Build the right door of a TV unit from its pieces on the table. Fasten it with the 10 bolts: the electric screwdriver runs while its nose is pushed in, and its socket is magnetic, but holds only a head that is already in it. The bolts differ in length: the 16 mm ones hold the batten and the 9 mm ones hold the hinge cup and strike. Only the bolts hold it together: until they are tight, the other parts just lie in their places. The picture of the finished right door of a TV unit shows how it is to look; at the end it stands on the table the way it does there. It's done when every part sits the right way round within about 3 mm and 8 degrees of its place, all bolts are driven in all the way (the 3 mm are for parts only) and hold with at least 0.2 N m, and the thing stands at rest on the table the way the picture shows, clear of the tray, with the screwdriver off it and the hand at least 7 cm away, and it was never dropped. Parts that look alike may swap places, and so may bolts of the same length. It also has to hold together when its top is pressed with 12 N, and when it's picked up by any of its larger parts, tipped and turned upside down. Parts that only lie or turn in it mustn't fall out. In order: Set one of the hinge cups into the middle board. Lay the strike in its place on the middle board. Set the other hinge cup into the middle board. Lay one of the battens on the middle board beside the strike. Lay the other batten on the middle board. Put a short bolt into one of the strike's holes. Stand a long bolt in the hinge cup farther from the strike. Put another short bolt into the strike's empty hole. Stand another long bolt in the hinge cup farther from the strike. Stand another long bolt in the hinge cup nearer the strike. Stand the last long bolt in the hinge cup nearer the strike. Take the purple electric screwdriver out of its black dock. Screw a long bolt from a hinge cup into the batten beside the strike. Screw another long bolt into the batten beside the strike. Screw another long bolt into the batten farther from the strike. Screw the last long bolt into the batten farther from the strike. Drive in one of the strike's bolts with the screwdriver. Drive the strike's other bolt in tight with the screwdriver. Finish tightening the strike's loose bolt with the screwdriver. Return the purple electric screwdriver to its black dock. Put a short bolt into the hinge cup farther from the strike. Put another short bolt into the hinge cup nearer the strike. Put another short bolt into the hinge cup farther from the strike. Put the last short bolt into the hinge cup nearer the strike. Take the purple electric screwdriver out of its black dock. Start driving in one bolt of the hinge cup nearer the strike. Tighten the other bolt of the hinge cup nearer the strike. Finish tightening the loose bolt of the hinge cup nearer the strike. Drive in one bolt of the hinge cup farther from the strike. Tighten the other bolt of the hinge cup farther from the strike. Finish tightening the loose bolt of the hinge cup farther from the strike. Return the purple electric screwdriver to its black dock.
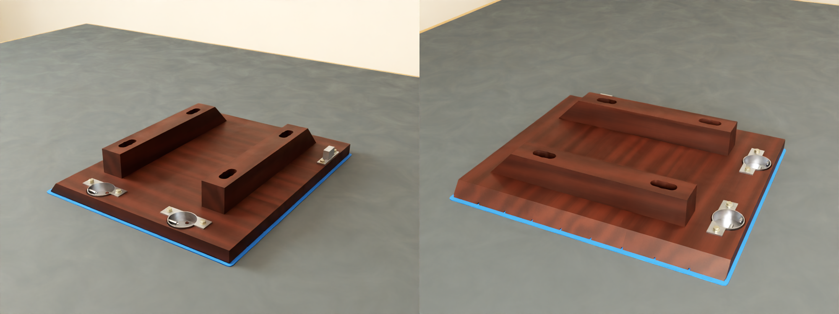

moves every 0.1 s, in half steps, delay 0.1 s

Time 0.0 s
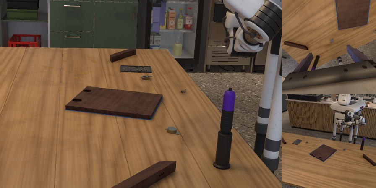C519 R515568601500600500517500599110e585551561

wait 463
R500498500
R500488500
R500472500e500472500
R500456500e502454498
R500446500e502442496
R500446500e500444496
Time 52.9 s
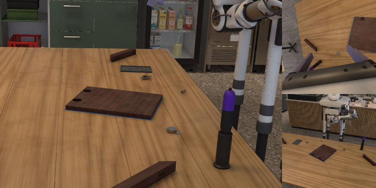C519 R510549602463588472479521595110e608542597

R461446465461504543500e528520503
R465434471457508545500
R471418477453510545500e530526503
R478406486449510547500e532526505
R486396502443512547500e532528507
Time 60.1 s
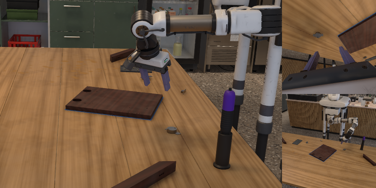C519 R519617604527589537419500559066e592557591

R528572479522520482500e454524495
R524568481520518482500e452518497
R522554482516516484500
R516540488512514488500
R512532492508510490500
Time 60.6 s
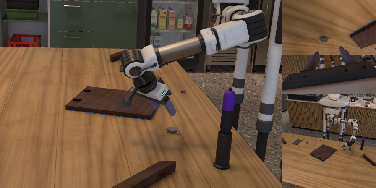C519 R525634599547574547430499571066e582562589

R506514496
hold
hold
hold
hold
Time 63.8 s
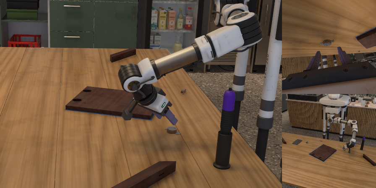C519 R528642599552571548433500574048e578564589

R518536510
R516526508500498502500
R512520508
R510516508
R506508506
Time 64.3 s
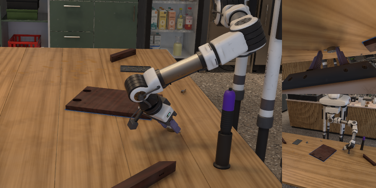C519 R532649602551571548432499574044e581567589

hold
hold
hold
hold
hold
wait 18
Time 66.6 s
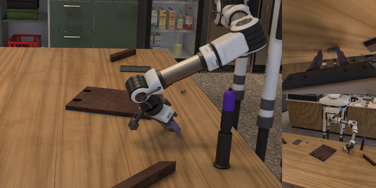C519 R532650602551571548432499574044e582568589

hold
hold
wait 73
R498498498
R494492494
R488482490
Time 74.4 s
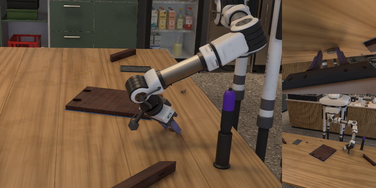C519 R532650602551571548432499574044e582568589

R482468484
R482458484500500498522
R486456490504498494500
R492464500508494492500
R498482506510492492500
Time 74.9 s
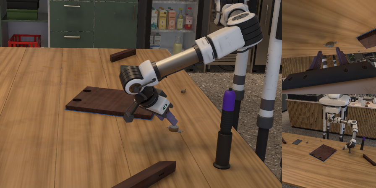C519 R528641599553569550432500573048e578564589

R504496510508492492500
hold
hold
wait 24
R500502502500500500478
R504510506
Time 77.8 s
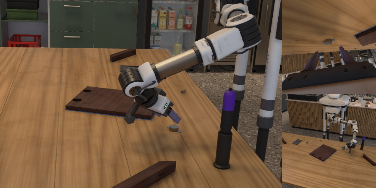C519 R529639600553564555428499570066e578565589

R510522512
R518532516500498500500
R520536520
R518534520
R512526518
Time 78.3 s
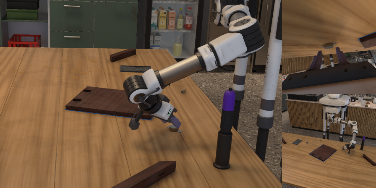C519 R532646604553564556428499569044e580568589

R510518512
R508512508
R506506504
hold
hold
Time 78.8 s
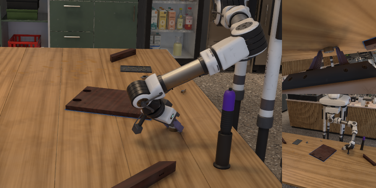C519 R535650606553564556428499569044e582570589

hold
hold
hold
hold
hold
hold
hold
hold
hold
hold
hold
hold
R500500500500500500460
R500500500500500500460
R500500500500500500460
hold
hold
hold
R500500500500500500466
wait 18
R500494500
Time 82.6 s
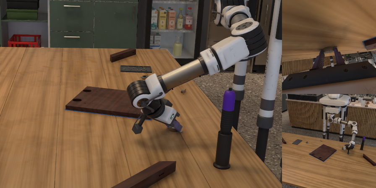C519 R535650606553564556428499569032e582570589

R498480500
R494468500496496504500
R484466498490488508500
R474472497486480512500
R470482497482474514500
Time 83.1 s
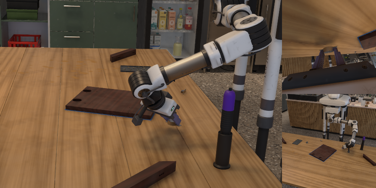C519 R532644606547569555424500565032e585566589

R470492497480472514500
R470498495478472514500e530476503
R470500495478472514500
R470500495478474512500
R468498495476472511500
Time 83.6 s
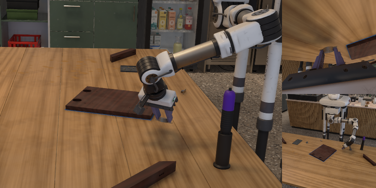C519 R524642605524583550411499545032e592561590

R468500495476472511500
R470498493476472509500
R472500491474474509500
R470502491474474507500
R468500493474474505500
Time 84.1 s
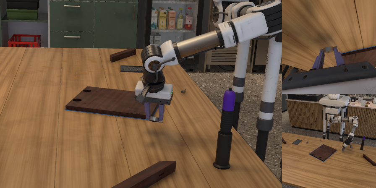C519 R516642603507594533402499522031e596554591

R468498493474472503500
R470500493474472503500
R468502495474472503500
R466500495474474501500
R468500497474474499500
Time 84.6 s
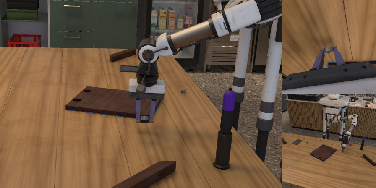C519 R508642602499599512400499497031e591546592

R468500495474472497500
R468498495474472495500
R468498495474472495500
R468498495474474493500e432488503
R470500495474474493500e436510499
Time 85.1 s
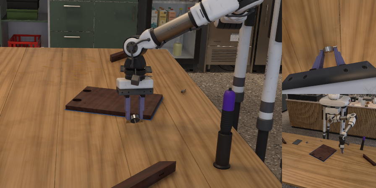C519 R500642600503599488404500472031e576538594

R468500495476472491500e436520501
R470502493476472489500
R468498493476472489500
R470498493476474487500
R470500493478474486500
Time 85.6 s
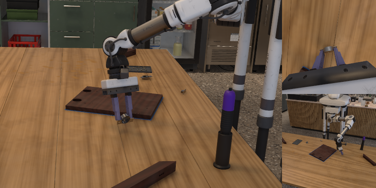C519 R492642599518594469414500449031e558541596

R468502495480474484500
R470504495480472484500
R470506497480472482500
R472510497482474482500
R476518497486480484500
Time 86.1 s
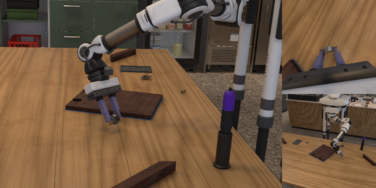C519 R484643598540583460429501430031e538547603

R484524496488486488500
R492524496494492494500
R498520498
hold
hold
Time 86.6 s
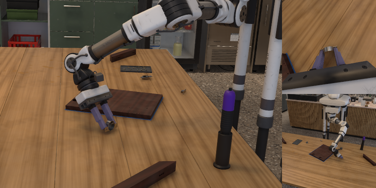C519 R481648597549577459436501423031e527555609

R500500500
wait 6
R498502500
R498504498
R498504500
R500504500
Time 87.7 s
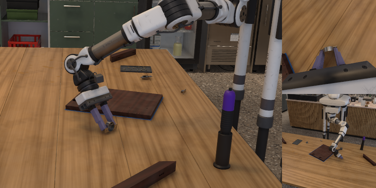C519 R481649597549577459436501423031e527555609

R500504500
R500504500
R500504500
R500504500
R500500500
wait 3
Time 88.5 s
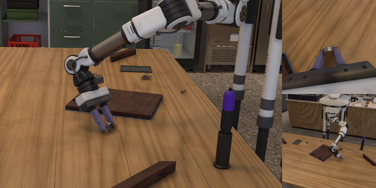C519 R481649597549577459436501423031e527556609

hold
hold
hold
hold
hold
R500500500500500500515
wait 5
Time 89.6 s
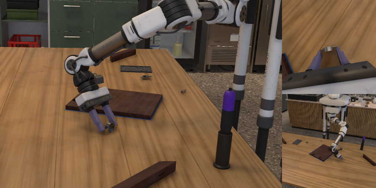C519 R481649597549577459436501423046e527556609

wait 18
R496494502
R490480508
R486468512502500504540
R486462514508500512540
R490468508516500520540
R498482498523500526540
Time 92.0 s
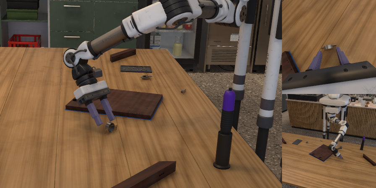C519 R478644599546580461436500424046e528552609

R506496494525500527540
R508500492525500529534
R510502492525500531500
R512500492525500531500
R512500492527500529500
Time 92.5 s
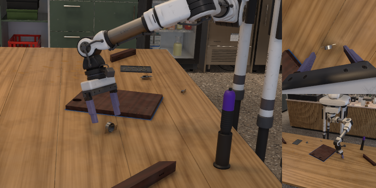C519 R479642598524595479435500424092e546548599

R510500492527500529500
R510500492525500529500
R510498492525500529500
R510500490527500529500
R510502490527500531500
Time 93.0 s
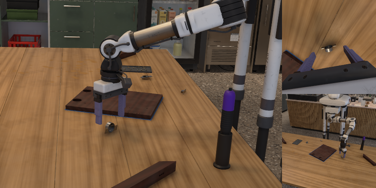C519 R482641596498600502435500424092e568552591

R512502492525500531500
R512498492525500529500
R510498494525500529500
R510500492525498529500
R510500492527500529500
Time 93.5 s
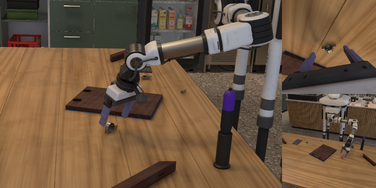C519 R485641593471593524435500424092e588564589

R510500492527500529500
R510500492525500531500
R510500492525500531500
R510498492525500529500
R510500494525500529500
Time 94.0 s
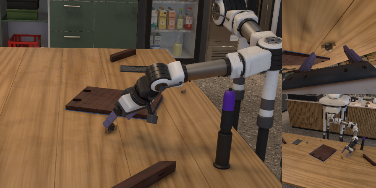C519 R487641591448574543436499423092e602583593

R510500494523500528500
R508500494521500524500
R504500496514500518500
R502500496
R502500498502500502500
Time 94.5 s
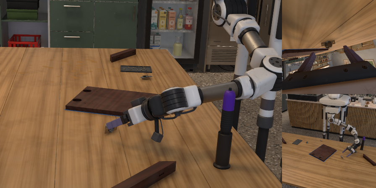C519 R489641590434551555436499423092e607599600

hold
hold
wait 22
R498502502500500500478
R492510506
R486520512498500500500
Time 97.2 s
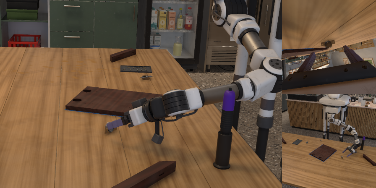C519 R489641589433550555436500423092e607600600

R480530516498500502500
R478532518498498502500
R478528518498498502500
R482522516
R486516512
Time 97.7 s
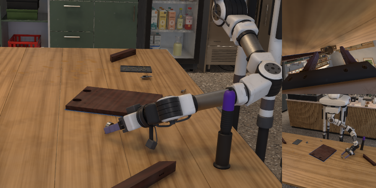C519 R484648593432550554436498423070e604604601

R488510508
R494506504
R498502502
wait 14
R500502502498500500460
R500502502498500500460
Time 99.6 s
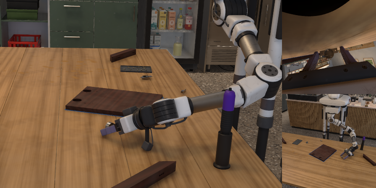C519 R482650595432550554436497423069e602605602

R500502502500500500460
hold
hold
R498502498498500500490
R498502498498500500490
